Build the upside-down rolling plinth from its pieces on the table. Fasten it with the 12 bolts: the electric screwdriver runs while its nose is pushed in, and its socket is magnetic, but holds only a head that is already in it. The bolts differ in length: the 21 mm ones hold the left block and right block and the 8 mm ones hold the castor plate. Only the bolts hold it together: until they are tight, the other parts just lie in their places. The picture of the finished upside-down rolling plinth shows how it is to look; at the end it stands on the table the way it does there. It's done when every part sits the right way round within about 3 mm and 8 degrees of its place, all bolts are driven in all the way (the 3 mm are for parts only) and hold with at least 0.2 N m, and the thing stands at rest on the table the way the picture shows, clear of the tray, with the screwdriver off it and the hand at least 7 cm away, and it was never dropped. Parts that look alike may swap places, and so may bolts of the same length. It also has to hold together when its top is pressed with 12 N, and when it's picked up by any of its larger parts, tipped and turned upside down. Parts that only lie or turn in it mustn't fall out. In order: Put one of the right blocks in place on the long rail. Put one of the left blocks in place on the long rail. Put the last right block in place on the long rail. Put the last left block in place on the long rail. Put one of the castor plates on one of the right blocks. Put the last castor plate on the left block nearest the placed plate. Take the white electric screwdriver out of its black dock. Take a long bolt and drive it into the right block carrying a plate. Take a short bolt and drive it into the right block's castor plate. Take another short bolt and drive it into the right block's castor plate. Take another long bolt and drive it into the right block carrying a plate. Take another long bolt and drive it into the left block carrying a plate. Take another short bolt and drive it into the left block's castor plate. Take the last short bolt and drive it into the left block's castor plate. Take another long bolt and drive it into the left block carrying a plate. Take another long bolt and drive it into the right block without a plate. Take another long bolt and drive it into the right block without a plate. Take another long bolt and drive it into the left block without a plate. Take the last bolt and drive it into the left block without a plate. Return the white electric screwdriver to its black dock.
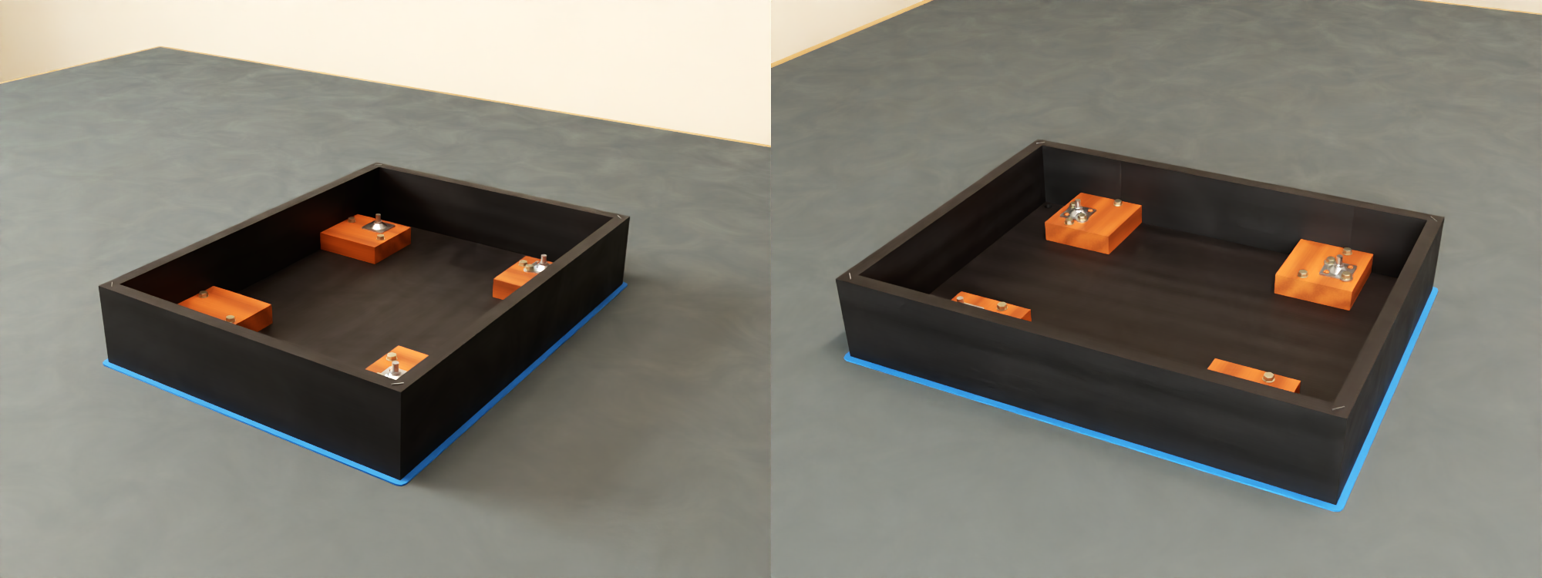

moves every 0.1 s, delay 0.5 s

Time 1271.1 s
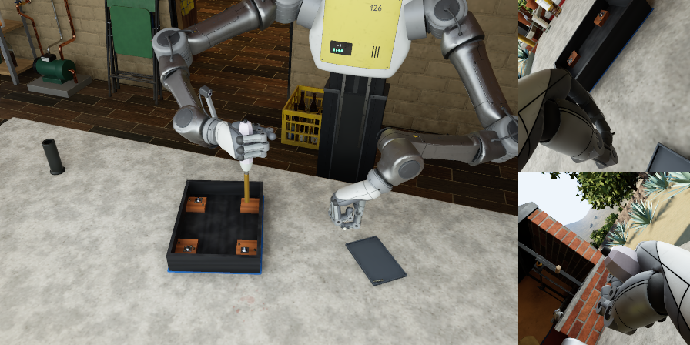C536 R515620458600495505504497400000t523566614i522545569m506544569r489540564e438614562 L555692455494595469599501484000t519456622i520444623m507453571r489455563e662654498

R546514510500492501500 L491505512475496503500
R539526510500493501500m500504497 L492506512476496503500t501496499
R528527507499495501500 L492506510477497502500t501496499
R519521505499497501500 L492506508477498501500t501496499i500503498
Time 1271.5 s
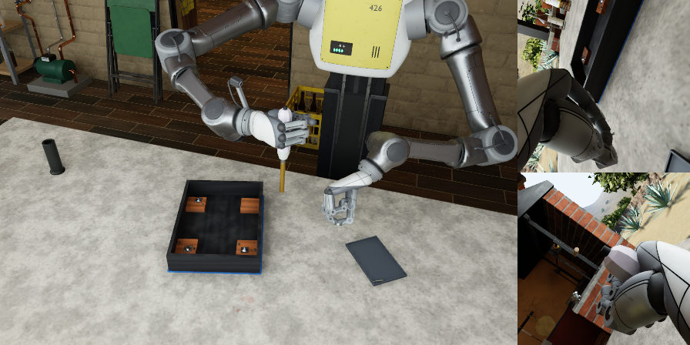C536 R538618462598494518517497402000t523566614i522545569m506543569r490540564e444617553 L551693459491579439599503489000t519456622i520444623m507453571r489455563e661668514

R510512503 L493506505479498501500
L493505502482498501500
Rm499503496r499507493 L495504495488498501500
L497503489493499500500
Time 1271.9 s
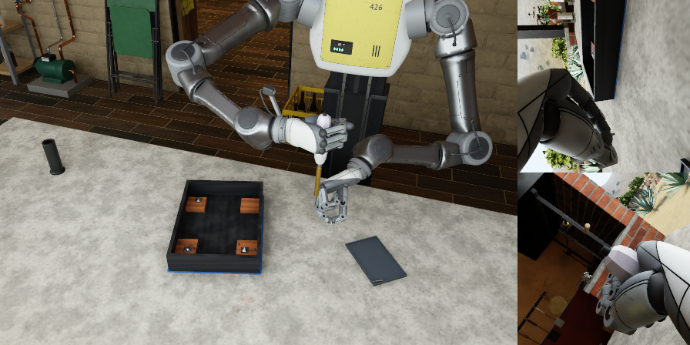C536 R554624466596494528528497404000t523566614i522545569m506543569r490540564e450621547 L548694462491557418600504492000t519455622i520444623m507453571r489455563e657678529

L499502490
hold
hold
hold
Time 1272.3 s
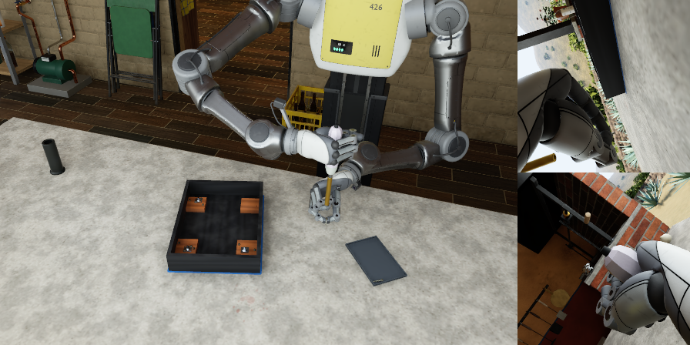C536 R559630467595495531530496405000t523566614i522545569m506544569r490540564e454625545 L545695463494530405600504495000t519455622i520444623m507453571r489455563e647687550

Rm500504497
hold
hold
hold
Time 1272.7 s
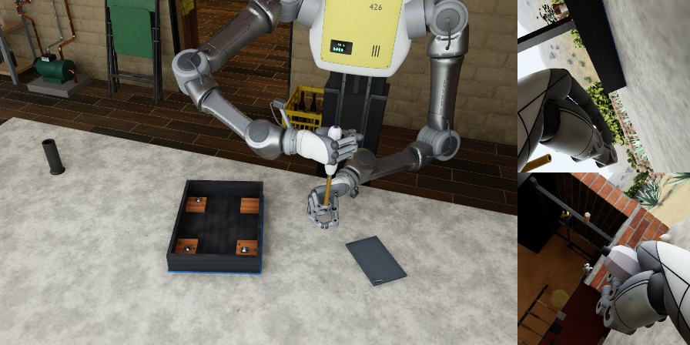C536 R559630467595495531530496405000t523566614i522545569m505543569r489540564e454625545 L544695459495526404600504495000t519455622i520444623m507453571r489455563e645687550

hold
Rm501503497
hold
hold
hold
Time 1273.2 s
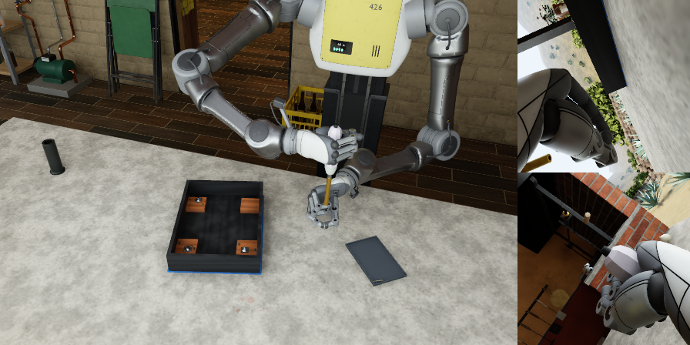C536 R559630467595495530530496405000t523566614i522545569m506544569r489540564e454625545 L544695459494526404600504495000t519455622i520444623m507453571r489455563e645687550

hold
hold
Rm500503496
Lt501497499
hold
hold
hold
hold
hold
hold
Rm499504497
hold
hold
hold
hold
hold
hold
Rm501503496r500507494
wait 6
Rr499507493
hold
hold
hold
hold
Rm499504497
hold
hold
hold
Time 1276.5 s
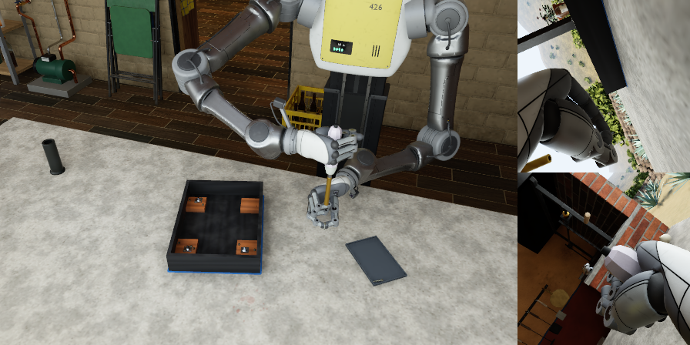C536 R559630467595495530530496405000t523566614i522545569m506544569r489540564e454625545 L544695459494526404600504495000t519455622i520444623m507453571r489455563e645687550

hold
hold
hold
Rm501503497
hold
hold
hold
Rm500503496
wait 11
Rm499503497
hold
hold
hold
hold
Rm500503497
hold
hold
Rm501503497
hold
hold
hold
hold
hold
hold
hold
hold
hold
Rm499503497
hold
Li501504498
hold
hold
hold
hold
Rm501503497
hold
hold
